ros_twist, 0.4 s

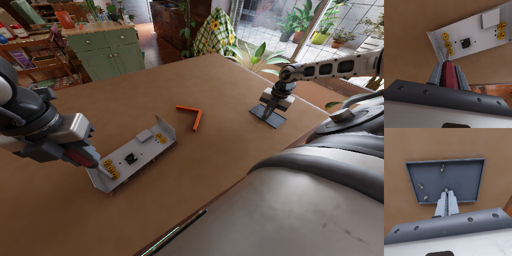R 278 -575 15, 0 2 -100, -97 -25 0, 5. L 363 95 161, 0 0 -100, -33 -94 0, 28. Base. Head -33 50. Camera 105 -42 445, 54 -35 -77, -55 -84 0

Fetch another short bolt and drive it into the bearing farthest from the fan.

right_twist: {linear: {x: 0.000, y: 0.001, z: -0.001}, angular: {x: -0.02, y: 0.00, z: 0.00}}
right_gripper: {position: 0.000}
left_twist: {linear: {x: 0.000, y: 0.000, z: 0.000}, angular: {x: 0.00, y: 0.00, z: 0.00}}
left_gripper: {position: 0.000}
cmd_vel: {linear: {x: 0.000, y: 0.000}, angular: {z: 0.000}}
head: {pan: 0.00, tilt: 0.00}
